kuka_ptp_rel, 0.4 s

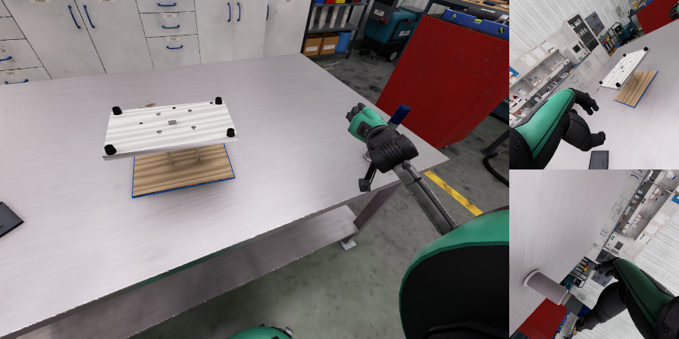R joints -14 38 26 123 -6 -50 -35, 459 -566 146, 26 -93 -26, 95 29 -10, 96, tips 15 -12 123, 21 106 124, 4 106 126, -13 107 121, -28 104 102. L joints 165 109 -140 131 91 -55 -6, 452 269 254, 28 -20 -94, -77 54 -35, 42, tips 15 -18 124, 24 -75 125, 6 -75 125, -10 -40 66, -21 -39 60. Torso joints 207. Base. Head -24 39. Camera 150 -35 494, 59 -32 -74, -40 -91 7

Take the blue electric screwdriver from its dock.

R: PTP_REL {A1 2.86, A2 -1.57, A3 -1.92, A4 -7.03, A5 -12.70, A6 3.81, A7 3.29}
L: PTP_REL {A1 0.05, A2 0.04, A3 0.12, A4 0.05, A5 0.04, A6 -0.12, A7 0.04}
L: GRIP(42.3)
